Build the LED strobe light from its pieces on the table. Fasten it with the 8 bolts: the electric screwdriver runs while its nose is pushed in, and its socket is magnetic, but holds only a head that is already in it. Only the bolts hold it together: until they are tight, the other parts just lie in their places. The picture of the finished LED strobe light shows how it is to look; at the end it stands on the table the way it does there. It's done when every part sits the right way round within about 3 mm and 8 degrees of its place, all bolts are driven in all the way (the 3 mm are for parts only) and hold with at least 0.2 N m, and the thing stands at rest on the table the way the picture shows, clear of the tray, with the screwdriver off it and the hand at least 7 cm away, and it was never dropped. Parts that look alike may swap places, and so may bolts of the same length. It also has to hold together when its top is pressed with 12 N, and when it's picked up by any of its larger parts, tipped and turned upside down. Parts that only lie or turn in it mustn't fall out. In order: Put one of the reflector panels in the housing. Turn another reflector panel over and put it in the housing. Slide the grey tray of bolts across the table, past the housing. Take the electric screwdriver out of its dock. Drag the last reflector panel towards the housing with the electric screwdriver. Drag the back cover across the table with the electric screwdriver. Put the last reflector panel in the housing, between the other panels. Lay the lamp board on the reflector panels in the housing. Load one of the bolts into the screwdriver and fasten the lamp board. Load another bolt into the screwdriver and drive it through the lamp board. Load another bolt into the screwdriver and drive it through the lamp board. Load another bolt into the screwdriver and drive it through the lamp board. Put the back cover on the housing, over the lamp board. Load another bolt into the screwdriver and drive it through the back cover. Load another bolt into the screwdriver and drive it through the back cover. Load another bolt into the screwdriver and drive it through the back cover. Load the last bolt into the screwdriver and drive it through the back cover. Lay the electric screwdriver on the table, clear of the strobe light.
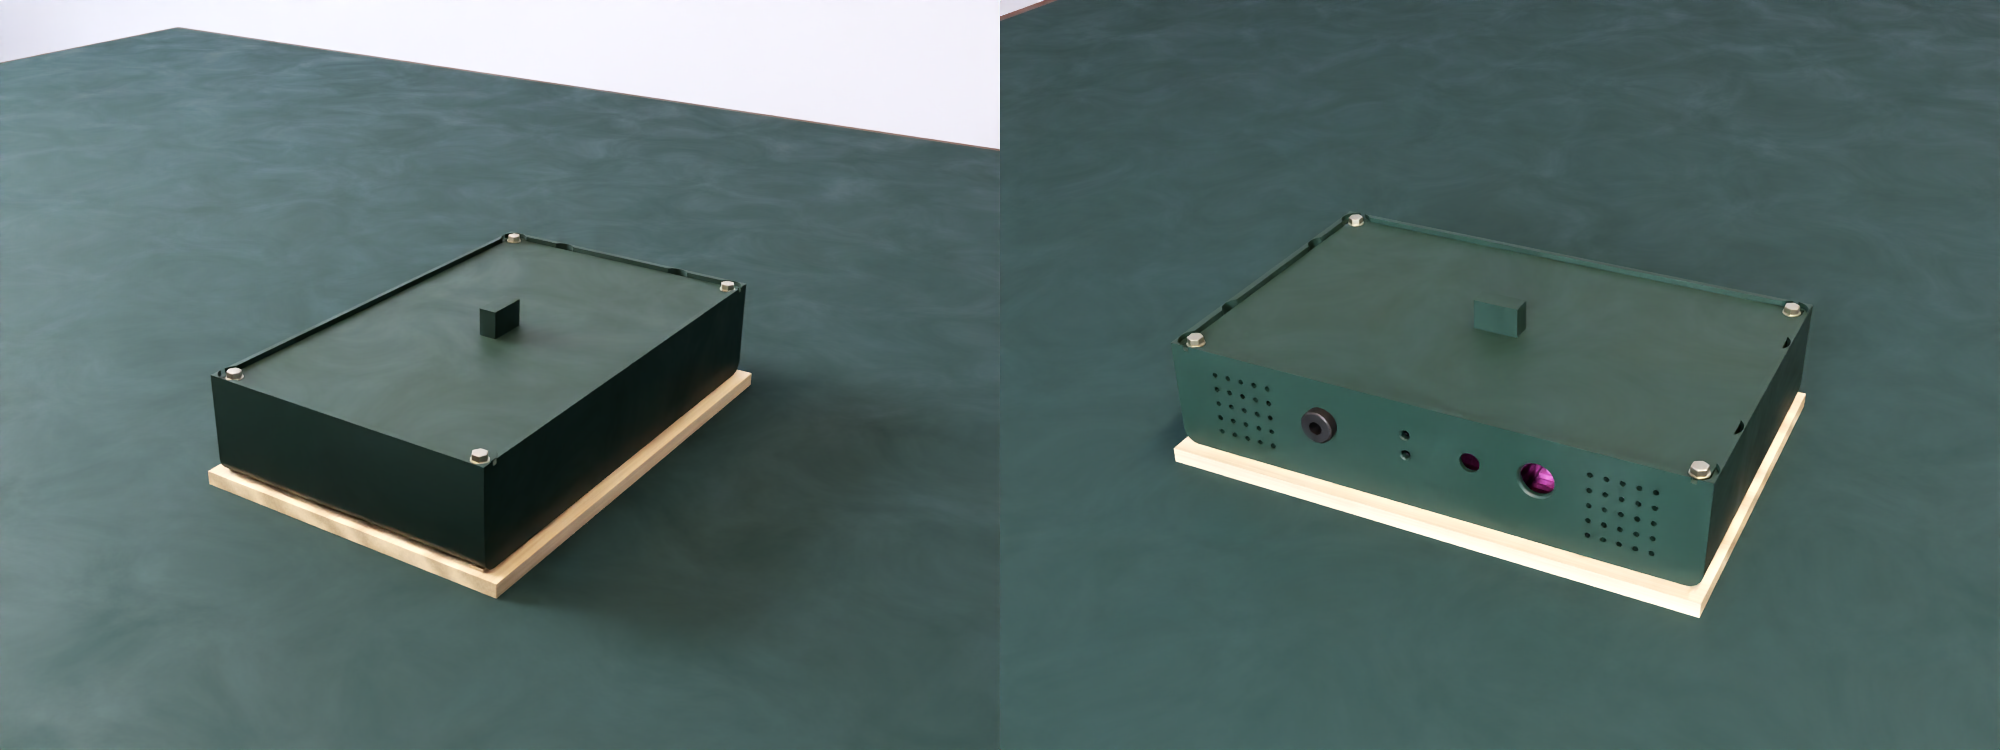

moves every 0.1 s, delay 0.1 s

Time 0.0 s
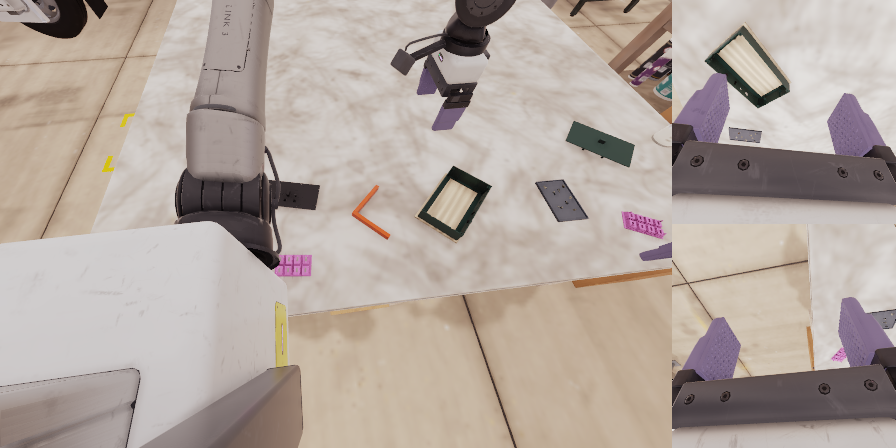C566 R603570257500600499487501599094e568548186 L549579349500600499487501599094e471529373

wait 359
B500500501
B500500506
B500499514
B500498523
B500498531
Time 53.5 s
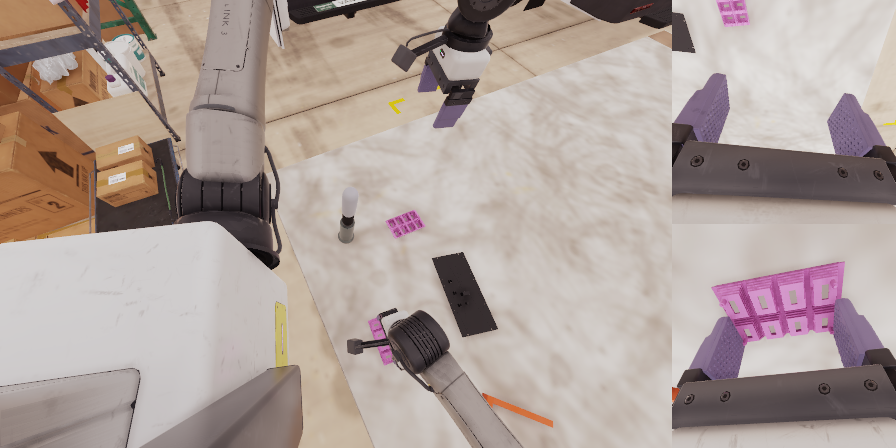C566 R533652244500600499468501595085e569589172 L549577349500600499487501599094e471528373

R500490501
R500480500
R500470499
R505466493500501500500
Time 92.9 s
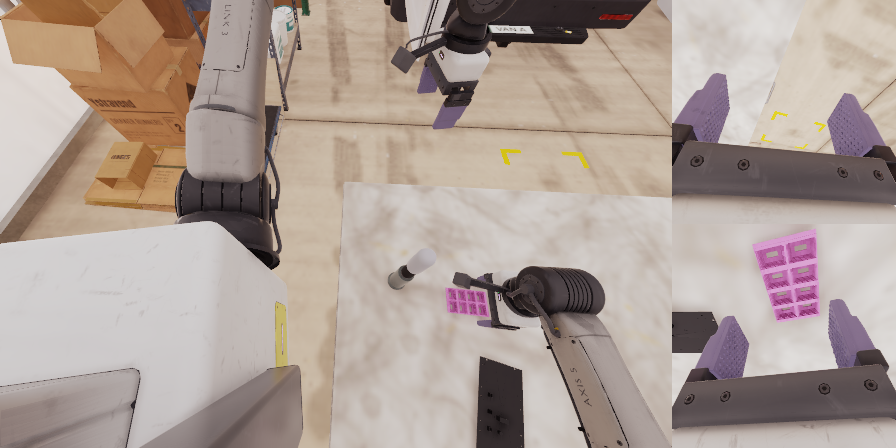C566 R583635262499600499513501599076e570577181 L549578349500600499487501599094e471529373

R500508502
R500515503500499500500
R501521504
R500524504501499500500
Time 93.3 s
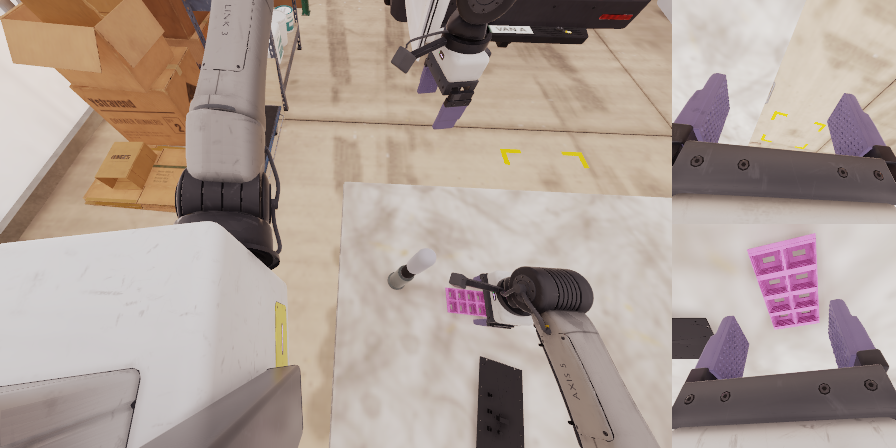C566 R583640263499600499512501599076e570579182 L549578349500600499487501599094e471529373

R500523504501499500500
R501519502500499500500
R500515501
R500511501
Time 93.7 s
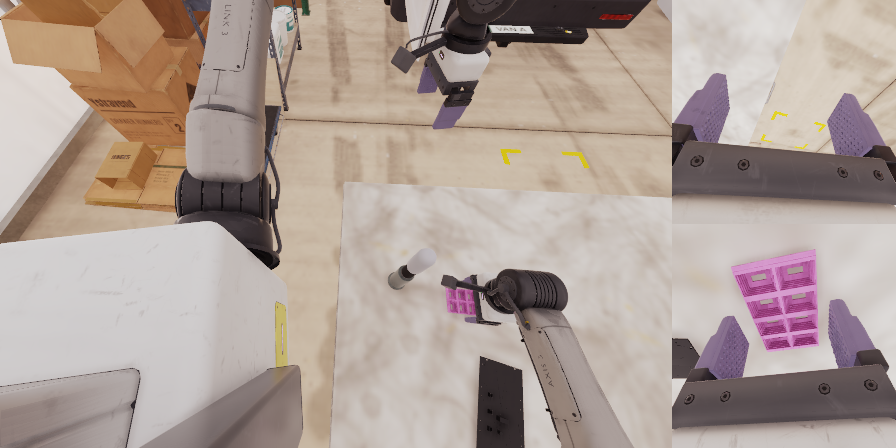C566 R583649264499600499511501599076e569585185 L549578349500600499487501599094e471529373

R500508501
R501506500
R500504500
R500502500
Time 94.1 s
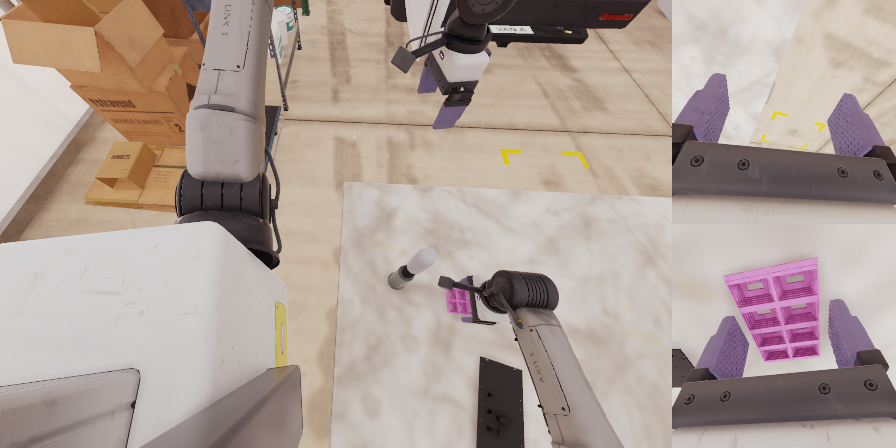C566 R583652264499600499511501599076e568587186 L549578349500600499487501599094e471529373

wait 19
R500500500500500500493
hold
hold
R500500500500500500504
hold
hold
hold
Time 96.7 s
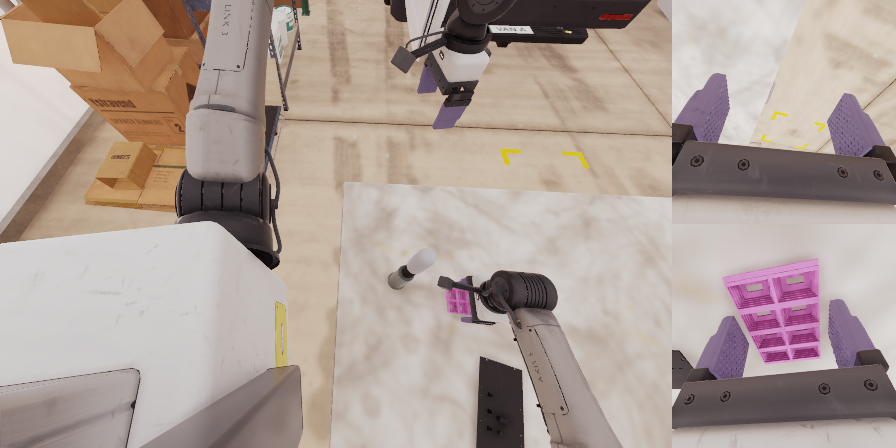C566 R583653264499600499511501599073e568587186 L549578349500600499487501599094e471529373

R500500500500500500493
hold
hold
R500500500500500500504
R500500500500500500493
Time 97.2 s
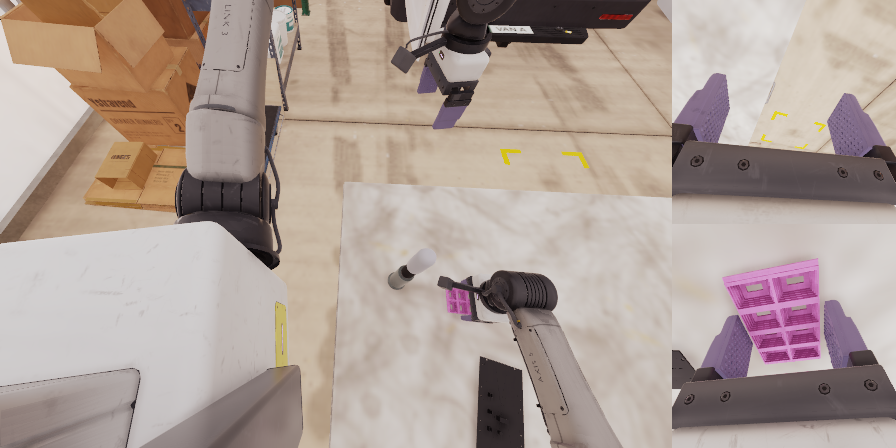C566 R583653264499600499511501599064e568587186 L549578349500600499487501599094e471529373

hold
R500500500500500500493
R500500500500500500504
hold
R500500500500500500504
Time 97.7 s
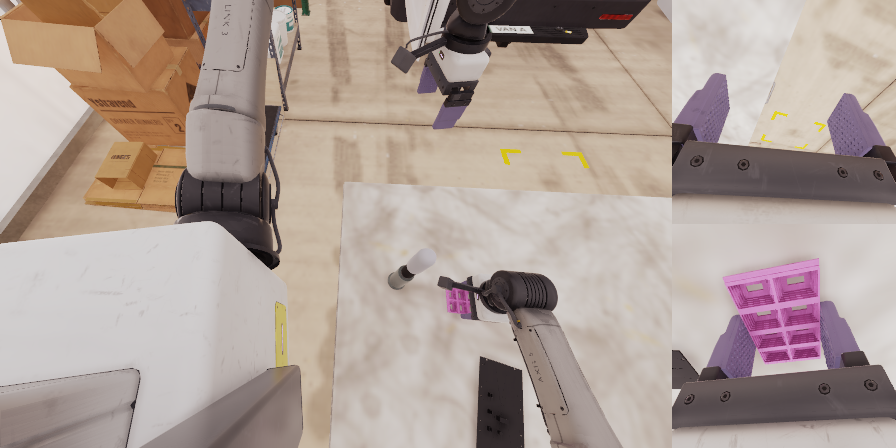C566 R583653264499600500511501599060e568587186 L549578349500600499487501599094e471529373

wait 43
R500497500
R500493500
R501485500
R501479500
R501474500
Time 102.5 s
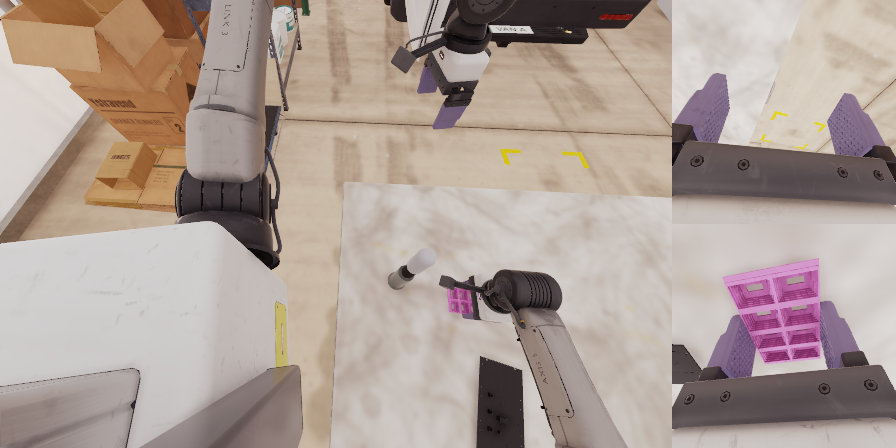C566 R583649264499600500511501599060e569586185 L549578349500600499487501599094e471529373

R499473500
R499475500
R500480500
R500488500
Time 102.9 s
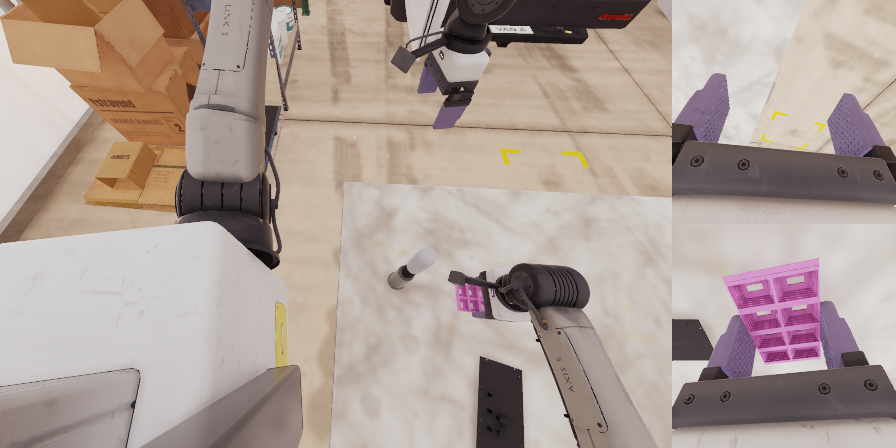C566 R583638264499600500511500599060e570579184 L549578349500600499487501599094e471529373

R500494500
hold
hold
R500500500
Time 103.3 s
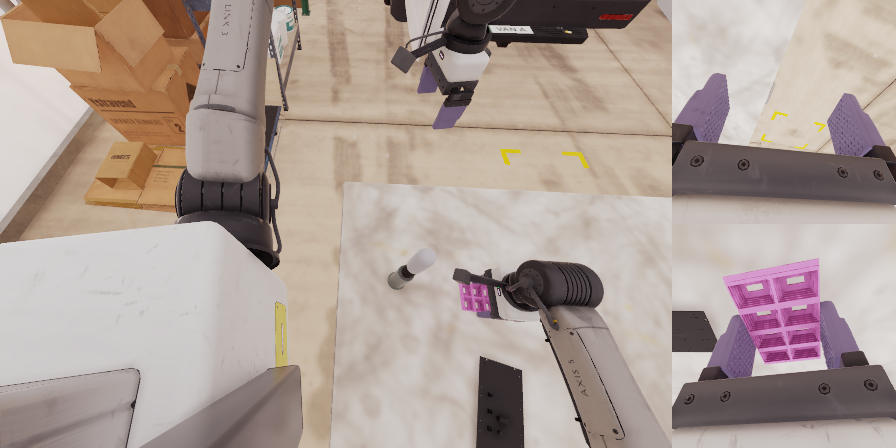C566 R583635264499600499511501599060e570578184 L549578349500600499487501599094e471529373

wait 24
L500500501
L497501504499499500500
L493503509498498499500
L486506517496496498500
L481510522493495497500
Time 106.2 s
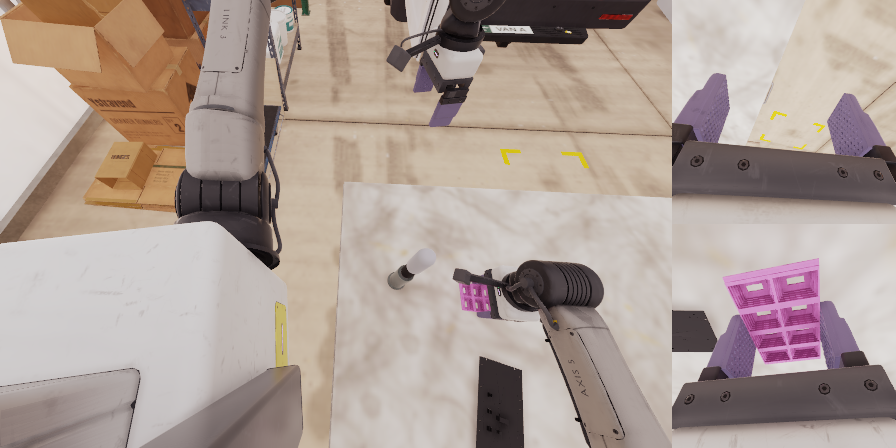C566 R583635264499600500511501599060e570578184 L546579353502600496484504599094e467535376

L482516519491497496500
L485521514490499496500
L489524509489500497500
L498529497487504497500e500567503
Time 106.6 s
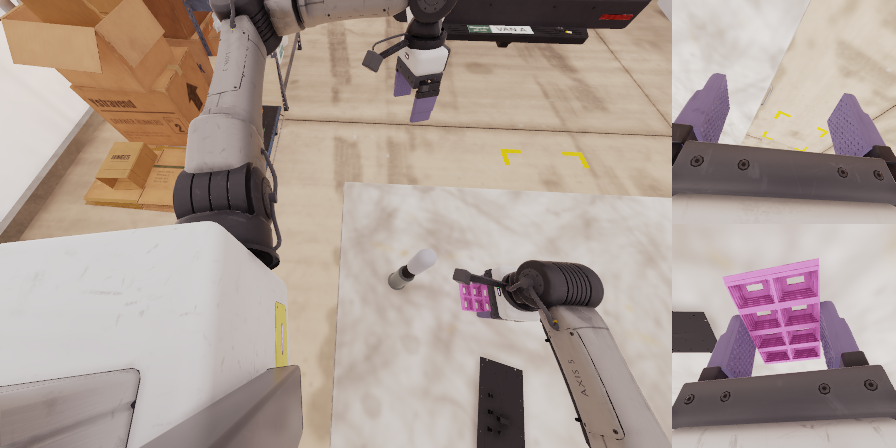C565 R583635264499600500511501599060e570578184 L540586359507598483482518597094e459555381

Re500497500 L507534484486509496500
L513528477489512496500
L517517475493512497500e506437498
Re500502499 L518512474495512497500
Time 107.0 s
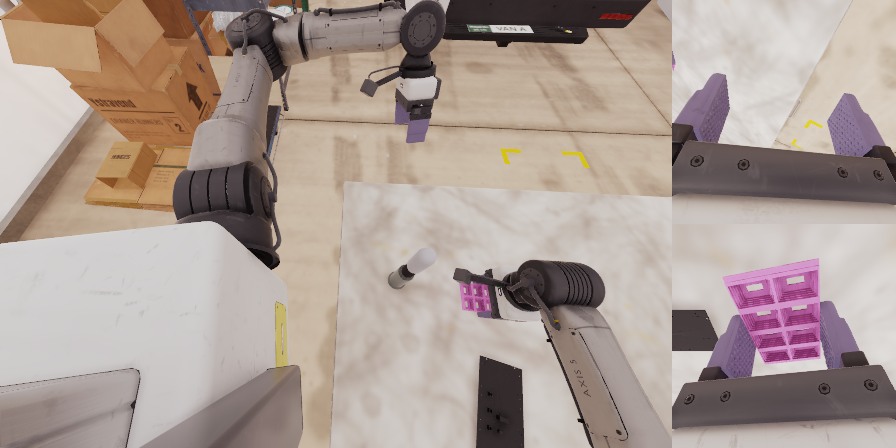C566 R583635264499600499511501599060e570577184 L543598353509593465496535594094e459569382

L524511464496516497500e535437489
R500501498 L527507459498517497500
L528495460502518496500
L527493461504519497500
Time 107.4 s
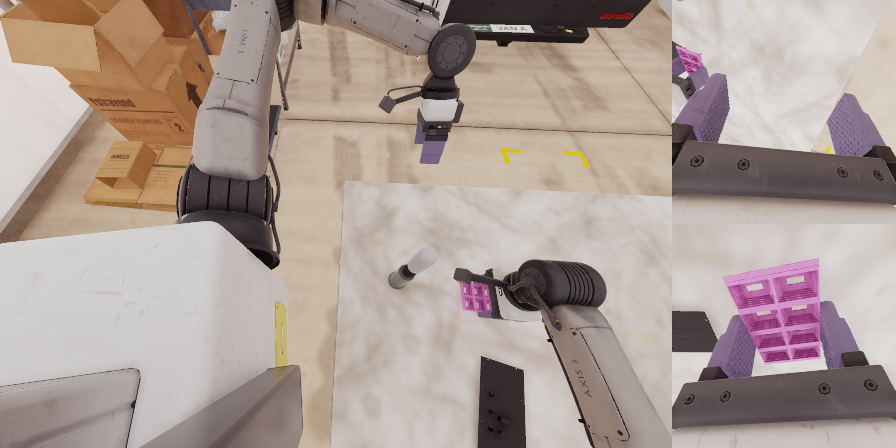C566 R583634264499600499511501599060e570576184 L553600338504592460518538591094e471543378

L525489462508520497500
L523484464512520497500
L520478470516519496500
L516474479519517496500
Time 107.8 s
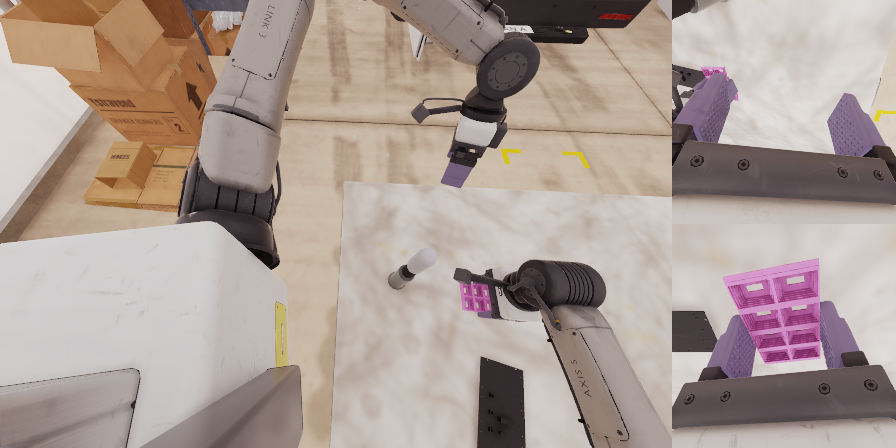C566 R583634264499600499511501599060e570576184 L563594322498596474545524586094e491527368

L511476489518513497500
L507481495514509498500e510483484
L504489498508505499500e505497495
L502496500
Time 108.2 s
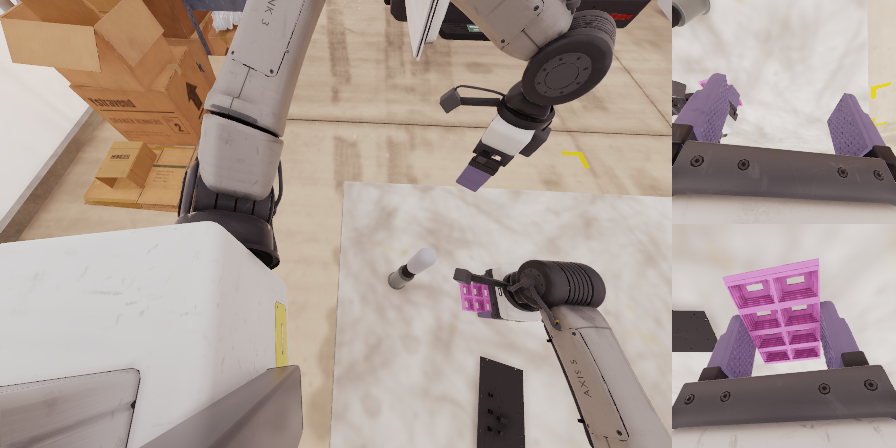C566 R583634264499600499511501599060e570577184 L568586318499600497561503579094e499515357

L501499500501500500500
hold
L500500500
hold
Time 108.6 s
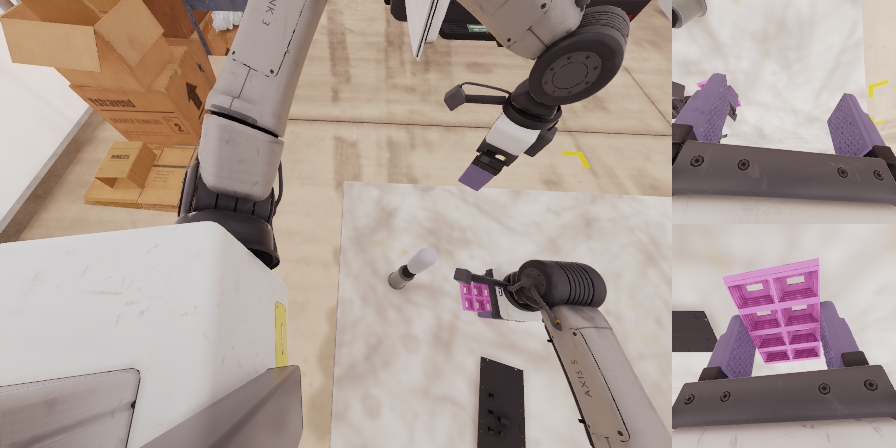C566 R583634264499600499511501599060e570576184 L568585318499600499561501579094e500515356

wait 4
L500501500
L500505500
L499510500
L500517500
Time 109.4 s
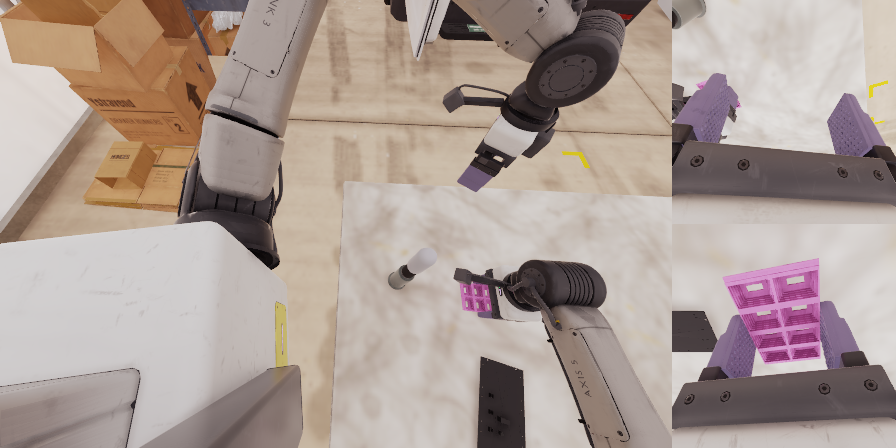C566 R583634264499600499511501599060e570576184 L568587318499600499561501579094e500516356

L500525501
L500532500
L500536499
L500536499
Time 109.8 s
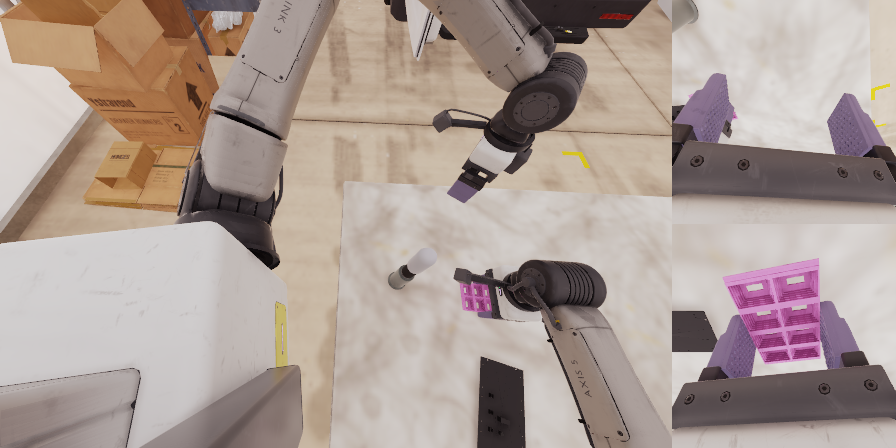C566 R583634264499600499511501599060e570576184 L568598318499600499561501579094e503518357

L500533499
L500526499
L500519500
L500510500
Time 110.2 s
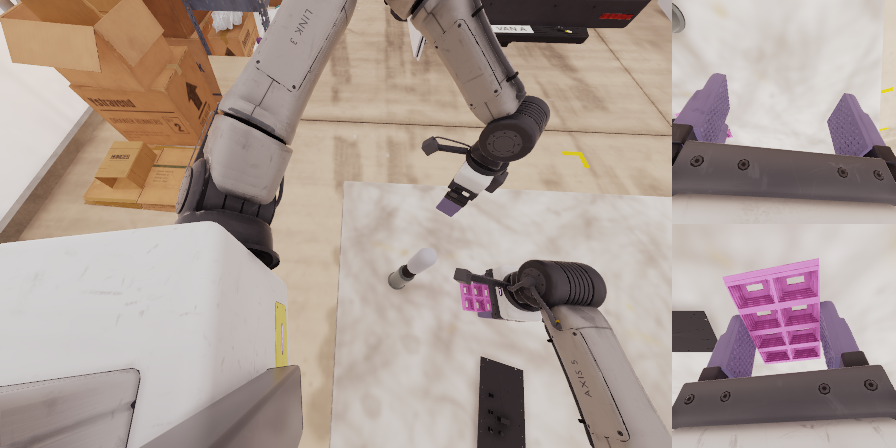C566 R583634264499600499511501599060e570576184 L568611317499600499561501579094e509523356

L500504500
hold
hold
hold
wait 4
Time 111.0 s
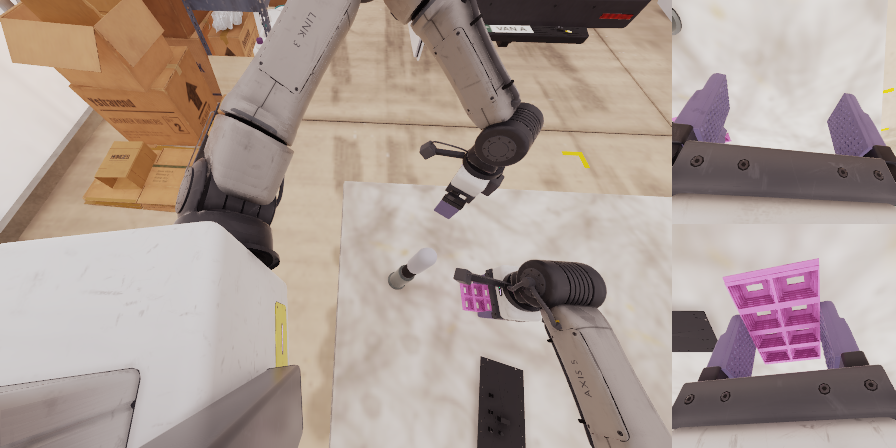C566 R583634264499600499511501599060e570576184 L568612317499600499561501579094e510524356

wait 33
R499499501502501501500
R498497501504503504500
R497495502509507509500
R495492503514511514500
R492490504518514517500
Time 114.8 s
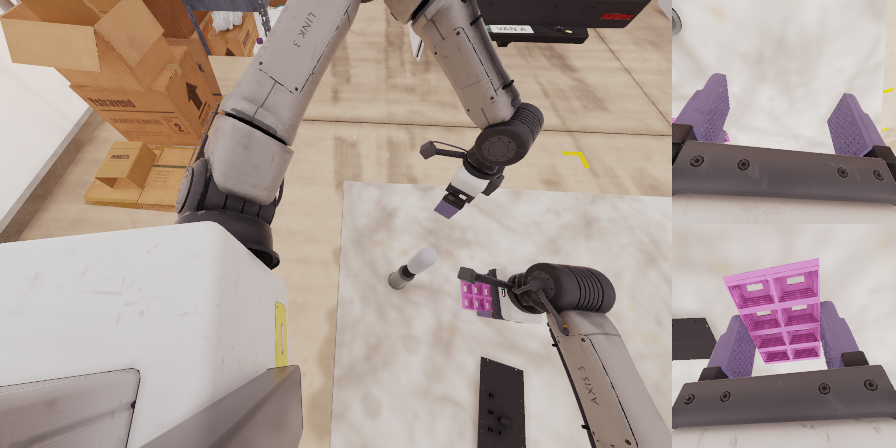C565 R582633265493600507517495598060e570578181 L568612318499600499561501579094e510524356

R492487505520516519500
R494486505520517520500
R497484504520518521500
R501481501520518521500
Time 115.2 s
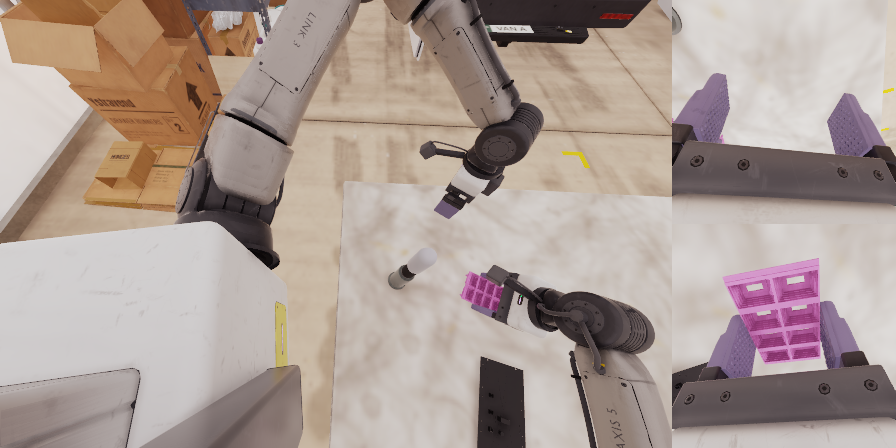C566 R579627267472588537542477587060e570587170 L568612317499600499561501579094e510524356

R505479498520518520500
R510477496519519520500
R513474494518520521500
R517472491518520521500
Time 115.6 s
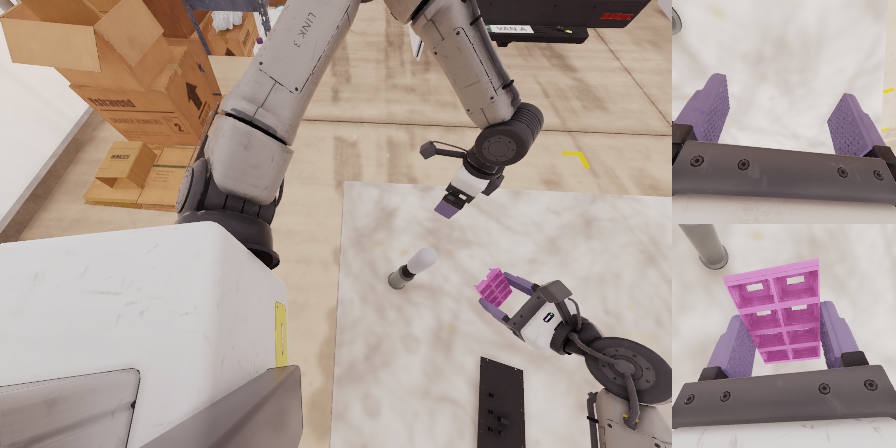C566 R582618267463563569572472564060e566597159 L568612317499600499561501579094e510524357

R519472488517520520500
R521473484517521520500
R524474480517521521500
R527475475516521521500
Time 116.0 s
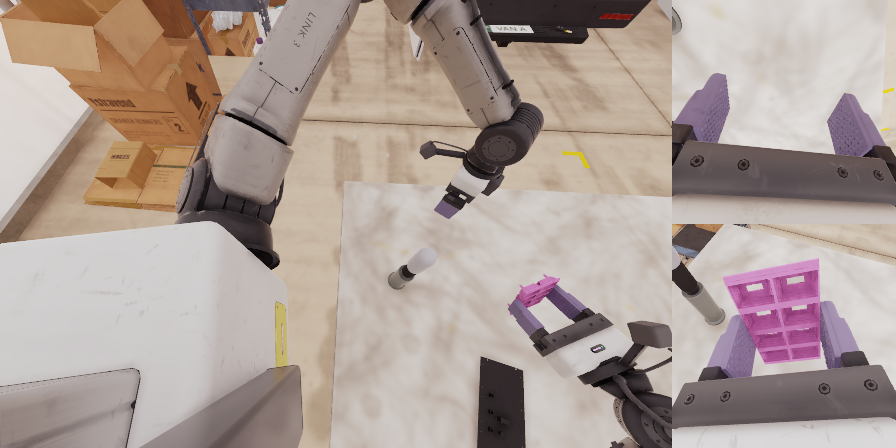C566 R590606261474532591594486532060e561605149 L568612318499600499561501579094e510524356

R530477470516521521500
R532477467516521521500
R533478465515521521500
R534479463514520521500e488499475
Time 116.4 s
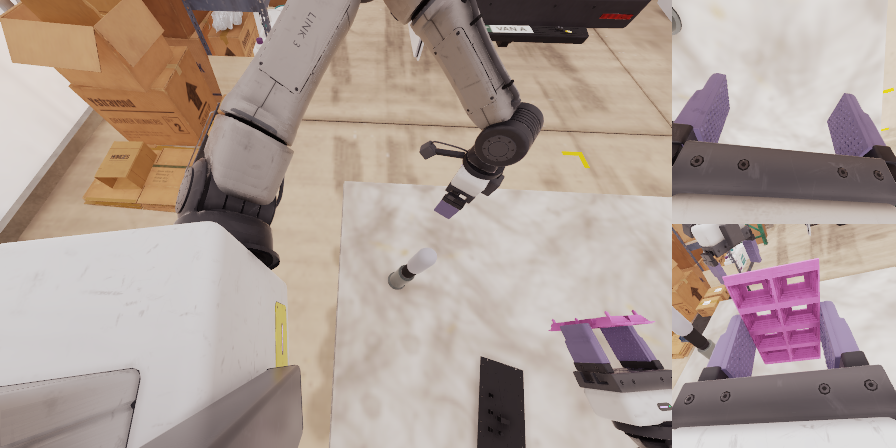C566 R603595249498505600599513501060e554611138 L568612317499600499561501579094e510524357

R534483459514520521500 Le499502503
R532488456513520521500
R528493454513519520500
R524495453512518519500
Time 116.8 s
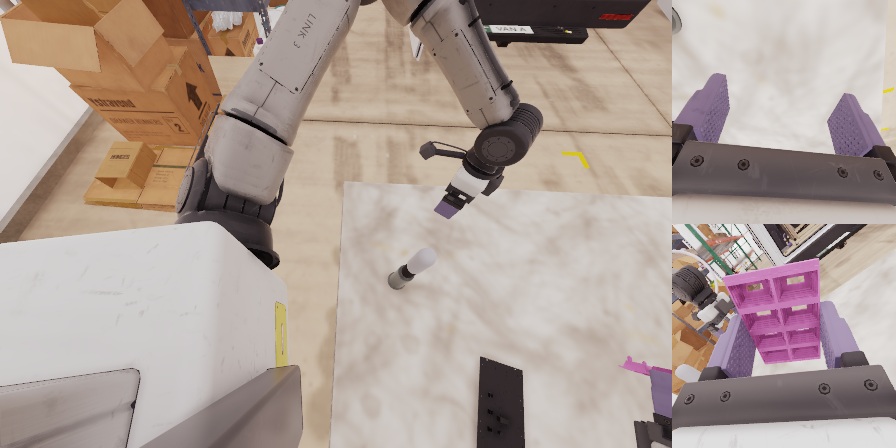C566 R618588231529489595586545479060e549610127 L568613317499600499561501579094e510525357

R522497452512518519500
R516498463509513514500 L500500500
R507500483
R501500498
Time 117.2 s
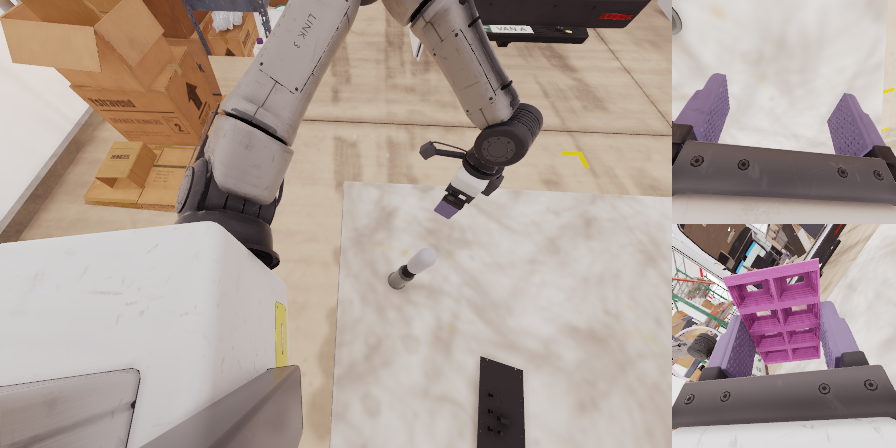C566 R627587211554485583565570470060e544605116 L568613317499600499561501579094e510525357

R500500502500500500500
hold
hold
hold
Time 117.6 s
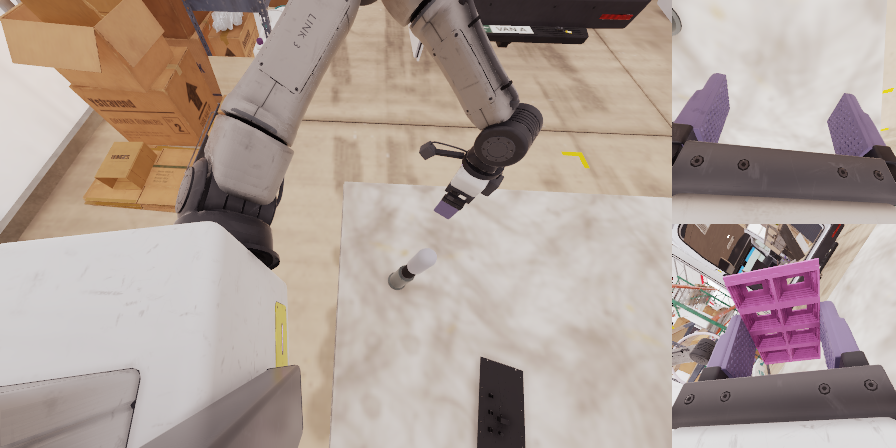C565 R627587211555485582564571470060e543605116 L568613318499600499561501579094e510525357

hold
hold
hold
R503500491502503504500
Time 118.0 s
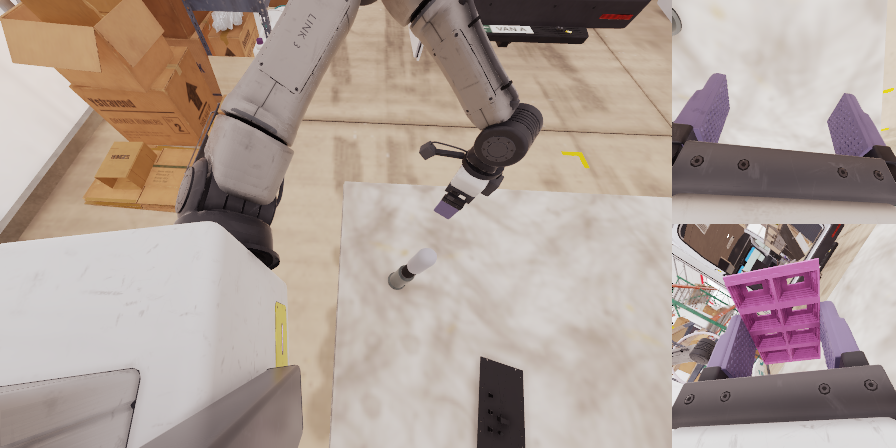C566 R627587211555485582564571470060e543605116 L568613318499600499561501579094e510525357

R511501471506510511500
R515502454510515517500
R515504447511517519500
R513506448511517520500
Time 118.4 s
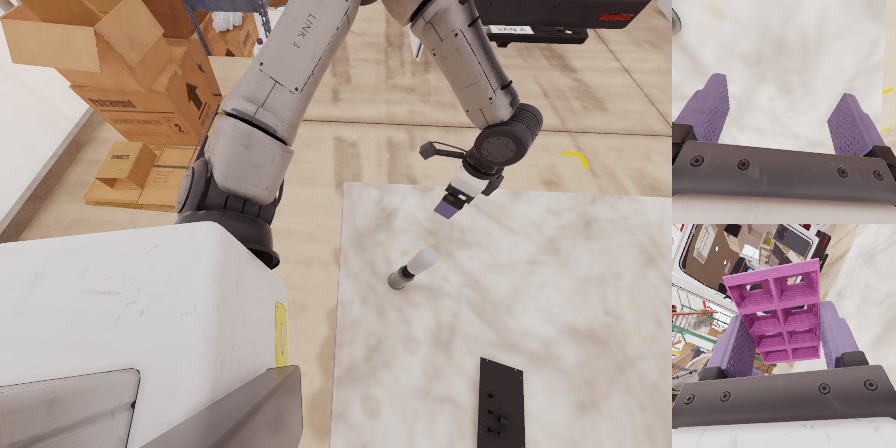C565 R631588200567488573549582469060e541599109 L568613318499600499561501579094e510525357

R510508449510517520500
R507509448510517520500
R504510446510517520500
R500511446511517521500
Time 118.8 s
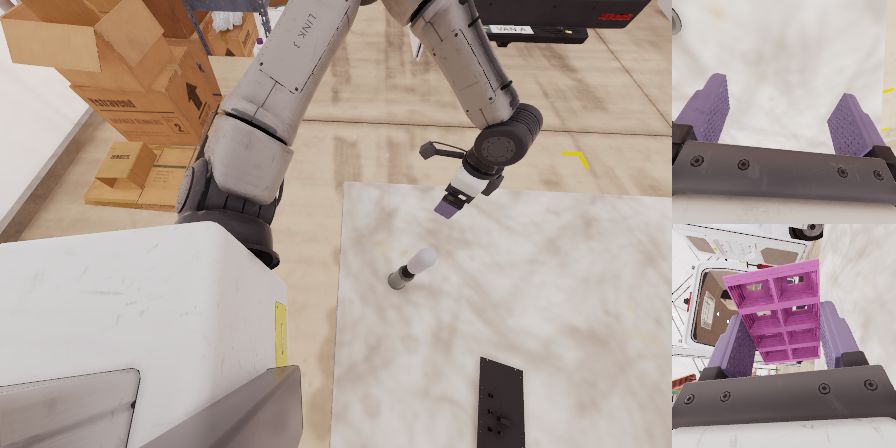C566 R635592174587503550511597476060e532583097 L568613318499600499561501579094e510525357

R496512447511517522500
R491512448510517522500
R486511449510517523500
R480511451510517523500
